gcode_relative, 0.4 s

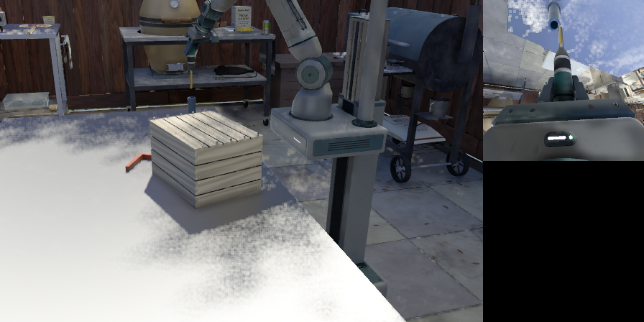R 394 -546 311, 33 -47 -82, 83 56 1, 34. Base. Camera 855 1555 662, -30 -88 -37, -95 31 2

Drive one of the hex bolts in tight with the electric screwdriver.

G91 G1 X14.2 Y86.7 Z14.5 A-0.2 B0.1 C17.3 S0.1
